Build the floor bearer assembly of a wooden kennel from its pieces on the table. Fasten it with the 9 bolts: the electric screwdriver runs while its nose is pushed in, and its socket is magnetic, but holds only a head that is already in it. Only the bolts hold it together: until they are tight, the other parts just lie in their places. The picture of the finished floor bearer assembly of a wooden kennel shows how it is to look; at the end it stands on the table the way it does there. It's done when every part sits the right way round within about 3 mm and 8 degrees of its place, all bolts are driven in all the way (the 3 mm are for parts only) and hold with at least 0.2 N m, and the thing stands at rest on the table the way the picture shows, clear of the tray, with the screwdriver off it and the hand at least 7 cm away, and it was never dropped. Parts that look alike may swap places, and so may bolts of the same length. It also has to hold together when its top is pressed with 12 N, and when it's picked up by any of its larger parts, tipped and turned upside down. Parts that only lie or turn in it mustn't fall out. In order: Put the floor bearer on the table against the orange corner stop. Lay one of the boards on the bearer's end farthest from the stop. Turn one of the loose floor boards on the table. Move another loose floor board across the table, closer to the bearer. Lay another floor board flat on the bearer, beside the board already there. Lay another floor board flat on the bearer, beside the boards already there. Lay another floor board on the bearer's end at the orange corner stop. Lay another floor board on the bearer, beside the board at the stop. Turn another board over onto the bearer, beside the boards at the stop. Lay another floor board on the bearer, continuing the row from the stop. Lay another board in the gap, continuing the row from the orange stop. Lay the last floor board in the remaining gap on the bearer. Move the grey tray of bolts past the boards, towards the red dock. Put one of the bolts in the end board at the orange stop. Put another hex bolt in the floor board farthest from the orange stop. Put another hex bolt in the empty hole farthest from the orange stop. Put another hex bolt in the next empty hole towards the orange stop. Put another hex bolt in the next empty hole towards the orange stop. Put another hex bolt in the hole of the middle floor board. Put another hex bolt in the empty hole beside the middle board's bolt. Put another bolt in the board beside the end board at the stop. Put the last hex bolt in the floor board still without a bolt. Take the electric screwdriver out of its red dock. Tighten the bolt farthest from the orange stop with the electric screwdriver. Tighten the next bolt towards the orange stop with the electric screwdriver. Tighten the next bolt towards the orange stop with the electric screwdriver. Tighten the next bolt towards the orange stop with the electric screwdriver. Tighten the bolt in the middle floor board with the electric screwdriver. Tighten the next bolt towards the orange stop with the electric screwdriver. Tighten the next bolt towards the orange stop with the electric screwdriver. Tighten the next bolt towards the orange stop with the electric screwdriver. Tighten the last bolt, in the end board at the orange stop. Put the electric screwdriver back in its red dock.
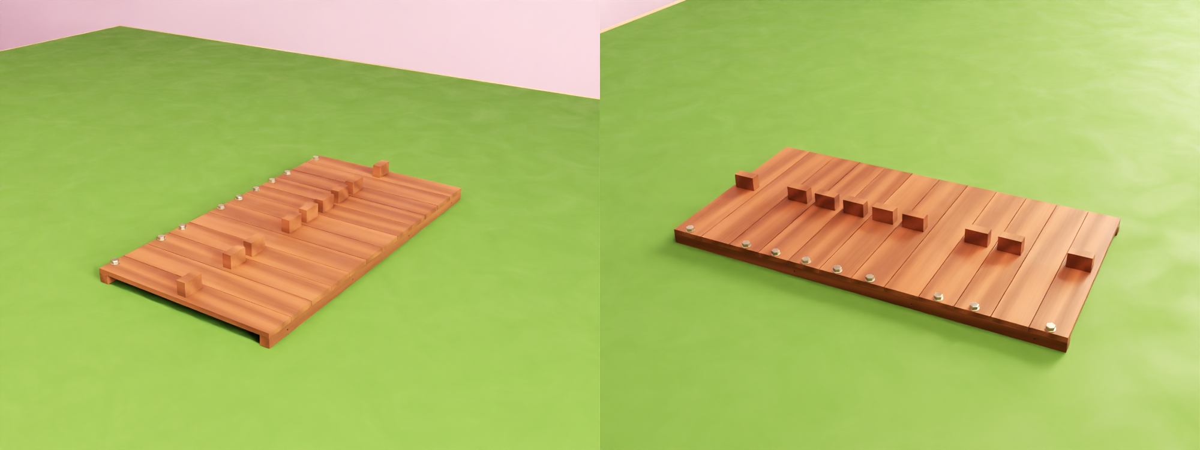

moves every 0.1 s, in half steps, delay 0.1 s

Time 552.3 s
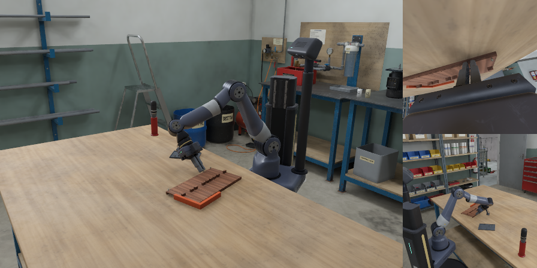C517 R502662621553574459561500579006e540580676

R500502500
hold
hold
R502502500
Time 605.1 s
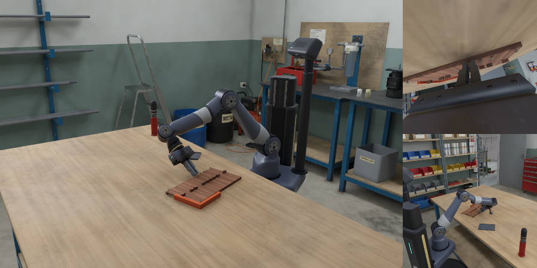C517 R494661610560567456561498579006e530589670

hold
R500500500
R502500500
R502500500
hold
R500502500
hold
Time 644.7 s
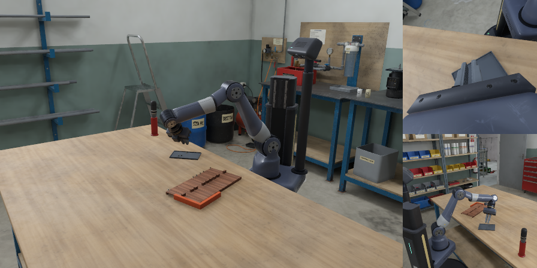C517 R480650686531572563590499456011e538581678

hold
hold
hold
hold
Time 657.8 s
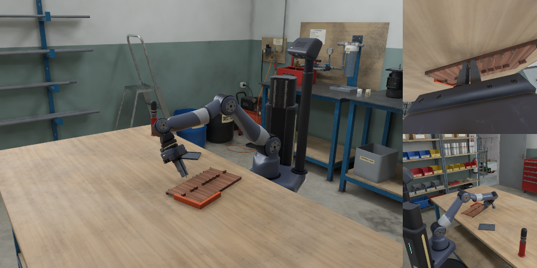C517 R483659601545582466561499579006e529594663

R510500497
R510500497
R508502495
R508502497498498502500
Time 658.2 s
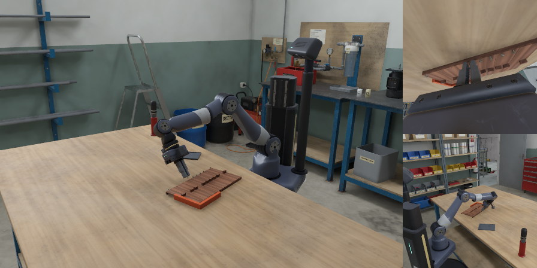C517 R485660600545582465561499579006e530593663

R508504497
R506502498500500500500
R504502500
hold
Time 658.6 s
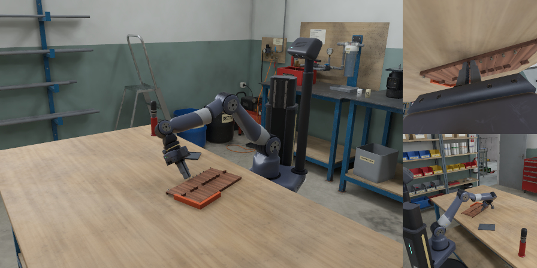C517 R486661600545582465561500579006e531593663

R502500502
hold
R502500500
hold
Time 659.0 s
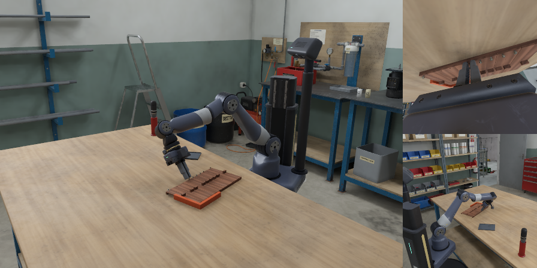C517 R486661600545582465561500579006e531592663

R500500502
R500500502
R500500502
hold
R500500500
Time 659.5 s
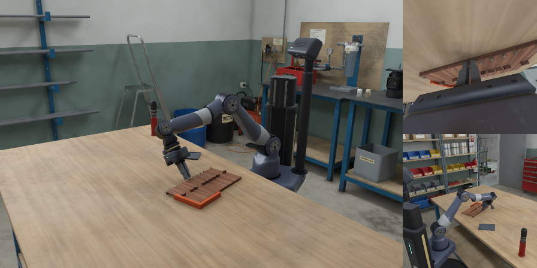C517 R486661600545582465561500579006e530593663

R500502500
hold
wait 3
R500500500
hold
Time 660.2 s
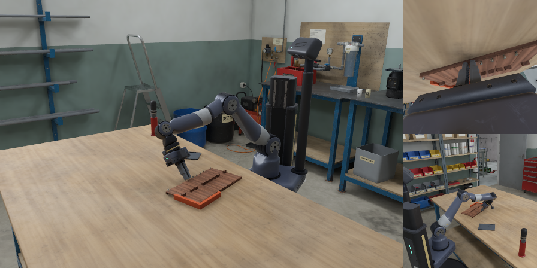C517 R486662600545582465561500579006e530593662

R500500502
hold
hold
hold
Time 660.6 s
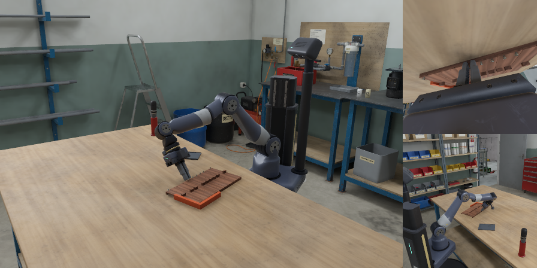C517 R486662600545582465561500579006e530593663

hold
hold
hold
hold
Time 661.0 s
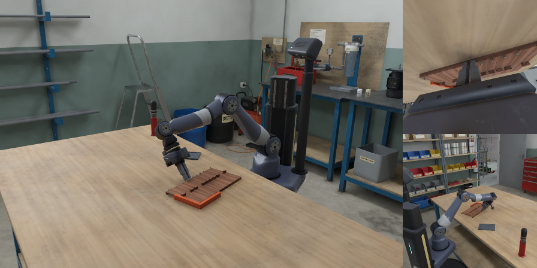C517 R486662600545582465561500579006e530593663

hold
hold
hold
hold
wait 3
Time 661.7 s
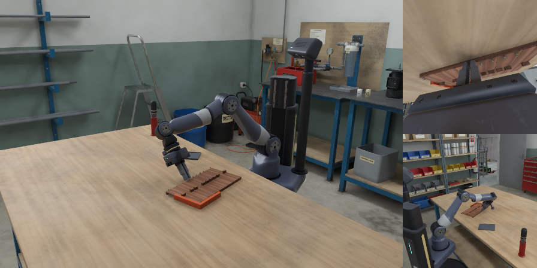C517 R486662600545582465561500579006e530593663

hold
hold
hold
hold
hold
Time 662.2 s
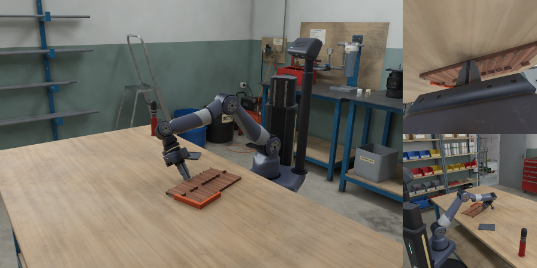C517 R486662600545582465561500579006e530593663

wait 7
R502500502
R502502502
hold
R502500502500500500505
hold
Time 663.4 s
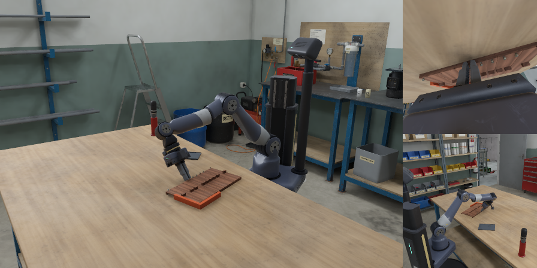C517 R486663600545582465561500579008e530593663

hold
R500498500
R500496500
R500494502
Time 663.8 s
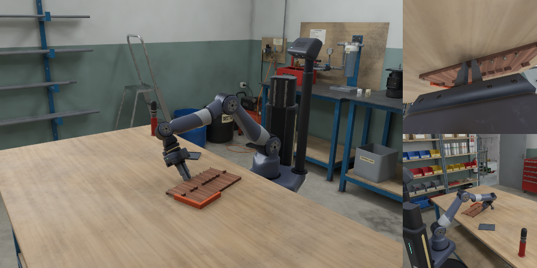C517 R486662600545582465561500579011e530593663

R500490502
R500486502
R498480500
R494478500
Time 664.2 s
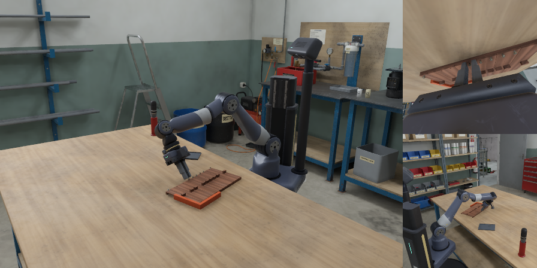C517 R486660600545582465561500579011e530593663

R494480498
R498484498
R500488498
hold
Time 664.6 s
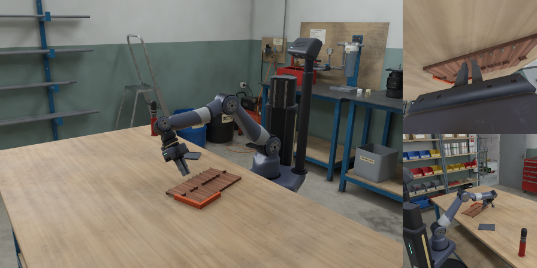C517 R485656600545582466561500579011e530593663

hold
hold
hold
hold
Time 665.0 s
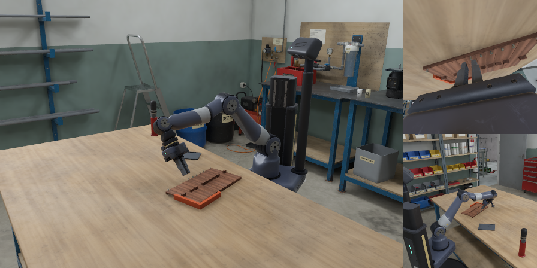C517 R485656599545582466561500579011e530593663

hold
hold
hold
hold
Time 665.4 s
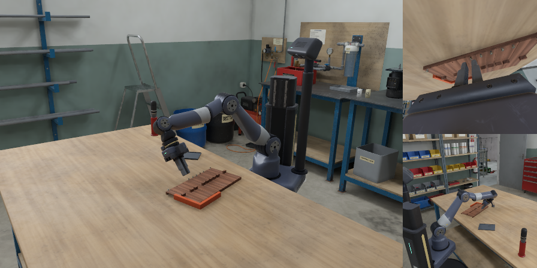C517 R485656600545582465561500579011e530593663

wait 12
R500496502
R501480508
R499462516498498504497
R497462544497492512500
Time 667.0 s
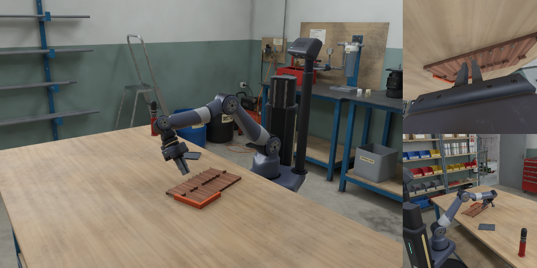C517 R485654600545582465561500579011e531592664

R495472572497484520500
R492484591498478528500
R492496599500472532500
R493500605502466534497
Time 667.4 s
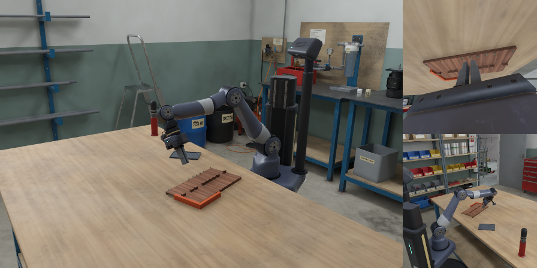C517 R483649616534588468549512587006e539582673

R493498605504462534500
R493496605506458534500
R491498603510456531500
R491500605512454529500
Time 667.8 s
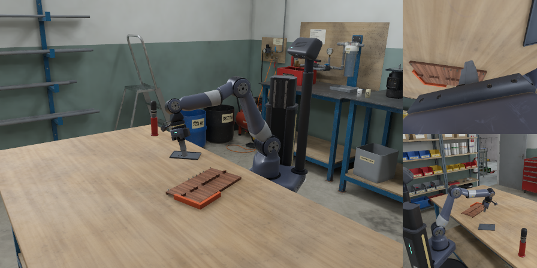C517 R481649639519596479517518597000e549574682

R493502605514454525500
R493508605515456521500
R491514603515456519500
R489524585515464515500
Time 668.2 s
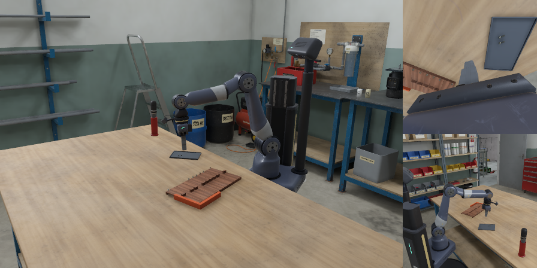C517 R480650662506600492480509598000e556570689

R490534563513474509500
R492536533506486504500
R497532510502494502500
R500520500
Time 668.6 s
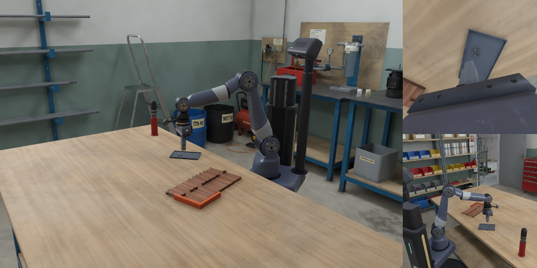C517 R478657674501600499464501593000e555570690

hold
hold
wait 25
R500500500
R500506500
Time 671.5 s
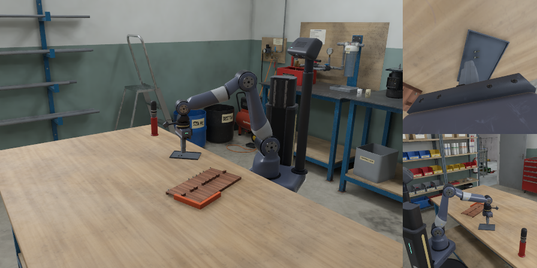C517 R478659674500600500464501593000e555570690

R500514498
R502516498
R504514500500502502500
R502512500
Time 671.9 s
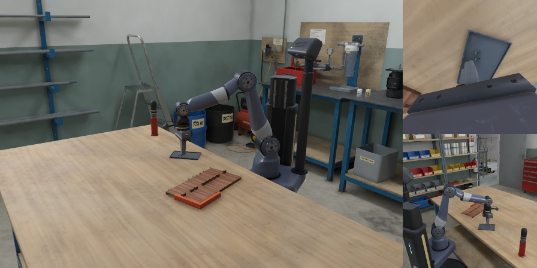C517 R478662673500600500464500593000e554570690

R502510500
R502508500
R502504502
R500504500
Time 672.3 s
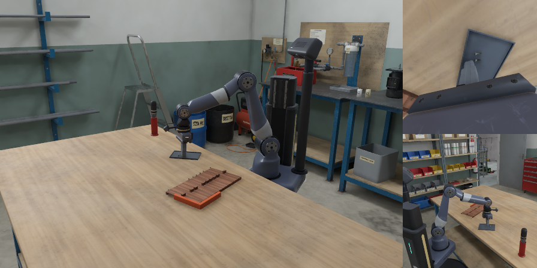C517 R478664673499600500465500594000e554571690

R500504500
hold
R502500502
R500498504
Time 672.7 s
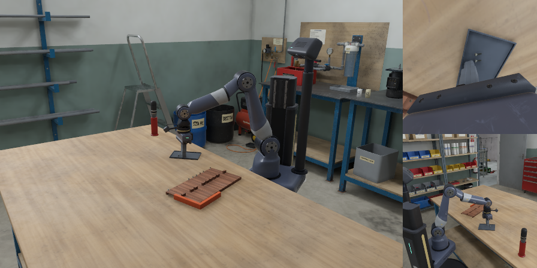C517 R478665673499600500465500593000e554571690

R498498506
R499500508
R499500508
R498500506
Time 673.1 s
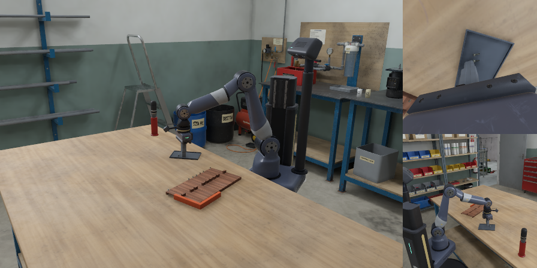C517 R478665675499600500464500593000e553571690

R498500506
R496500506
R496498506
R498498506
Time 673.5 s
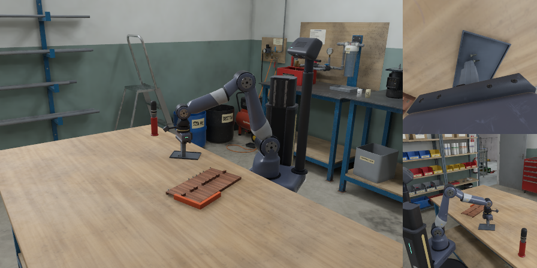C517 R477665676499600500465500594000e553571690

R501500508
hold
R500498500
R502494496
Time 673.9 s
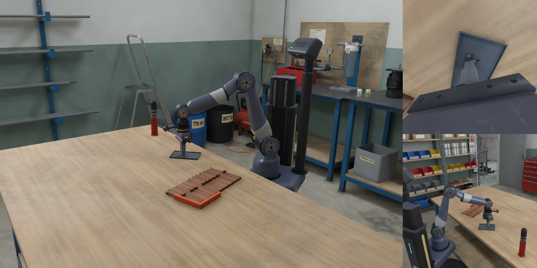C517 R477665677499600500464500593000e553571691

R504488494
R505484492
R505480492
R504480494
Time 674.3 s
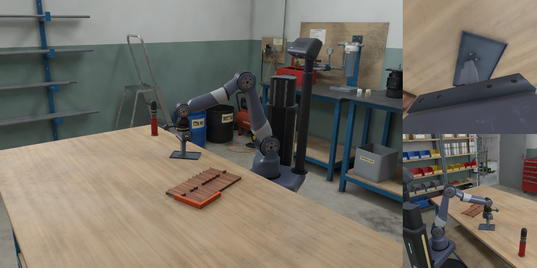C517 R478662676499600500465500593000e555570690

R504482496
R502490498
R500496500
R500498500
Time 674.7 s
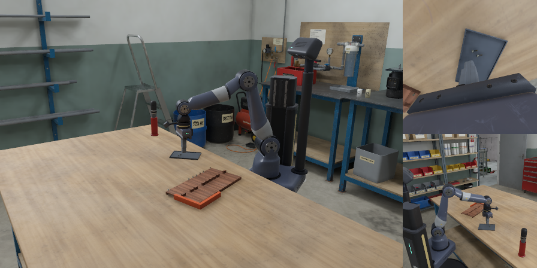C517 R478659675499600500464500593000e556570690

hold
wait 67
R500490500500502500500
R498474498504508498500
R498470500512524499512
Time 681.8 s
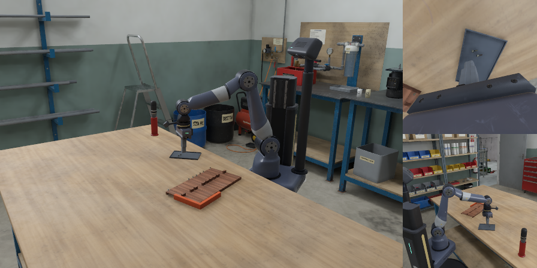C517 R478658675500600500466500594000e556570690

R498480502522542499500
R496488502528554502500
R494494502533560508500
R494494502533560514500
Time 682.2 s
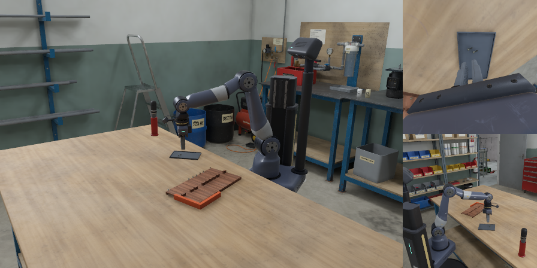C517 R477654675502598517499483598012e553571686

R494494502533560520500
R492492503534558526500
R492494503532556530500
R494494502528552534500
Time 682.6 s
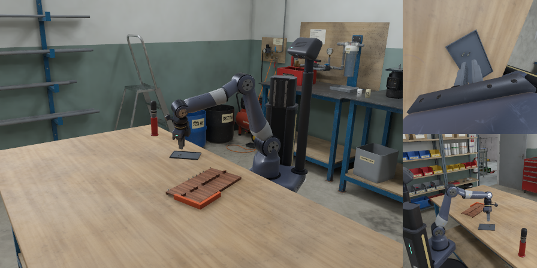C517 R475652675500591542545463581012e550573681

R494494502529552540500
R494494500527548544500
R492496501525544548500
R492496501521540549500
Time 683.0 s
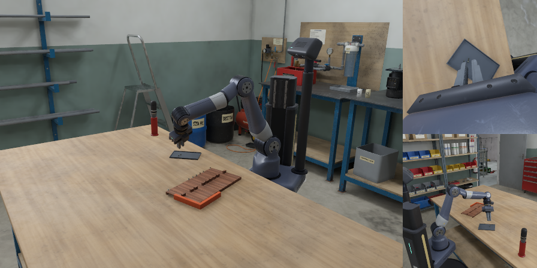C517 R474651676492578562581469549012e548575676

R492496499517534547500
R494496498513526541500
R496498500508518530500
R496498500505510520500
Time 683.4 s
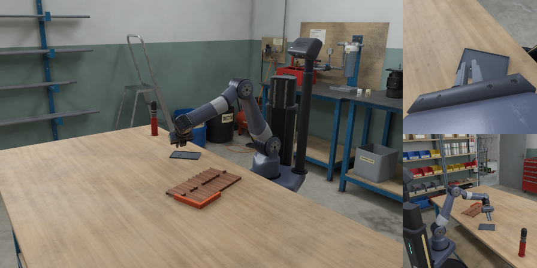C517 R472651675485566573596494526012e547577672

R498498500
hold
hold
hold
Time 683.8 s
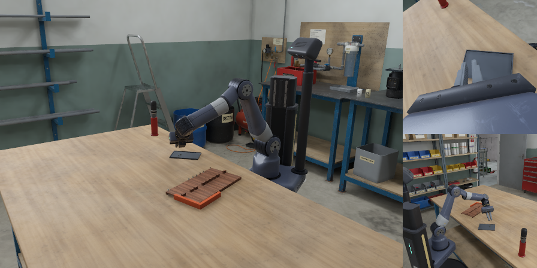C517 R471650675483564575597499523012e547577672

R502500502500502500500
hold
hold
R500498500
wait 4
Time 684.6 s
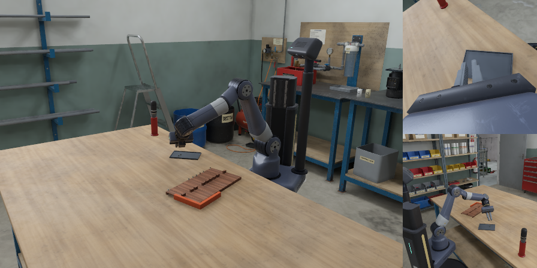C517 R471650675483564575598499522012e547577672

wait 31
R500502502
R500508504
R500516506500502500500
R498522506
R498526506
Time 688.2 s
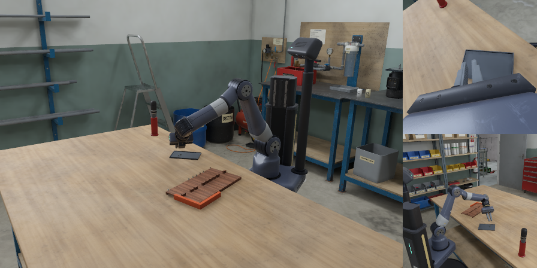C517 R471653676484564575598499521012e546578671

R498526506500502502500
R498524506
R500520504
R500516502
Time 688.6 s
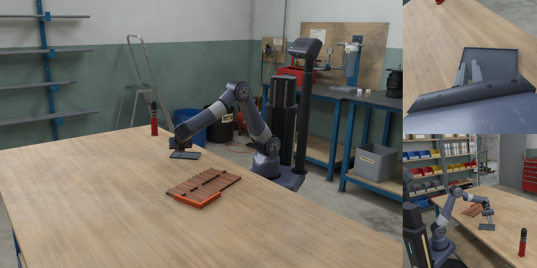C517 R471659677484564575598500520012e544579671

R500512502498500500500
R502510502
R502506502
R502504500
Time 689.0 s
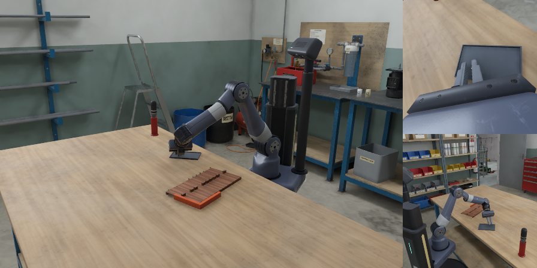C517 R471661678484564575598500520012e543580671

R502502500
R502502502
R502504502
hold
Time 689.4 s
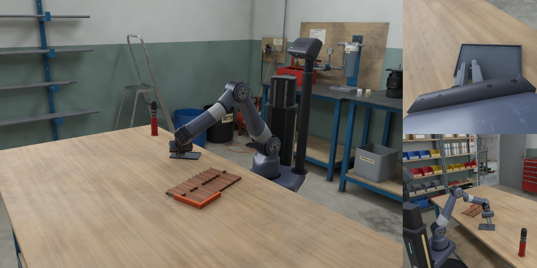C517 R471662678484564575598500520012e543580670

R500502500
R500500500500500500497
R500500500
R500500500500500500497
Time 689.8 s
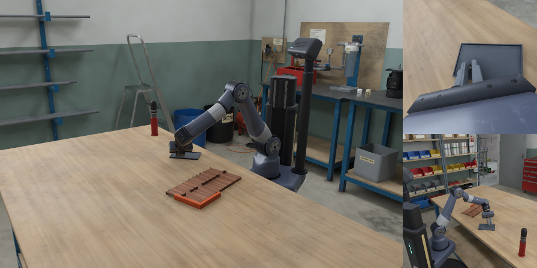C517 R471663678484564575598500520008e543580670

R500500502500500500497
hold
hold
hold
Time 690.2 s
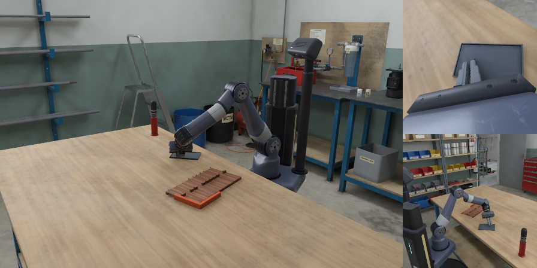C517 R471663678484564575598500520006e542580670

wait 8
R502494500
R502476498
R501456492496502498500
R502440470485504491500
R500438446475504486500
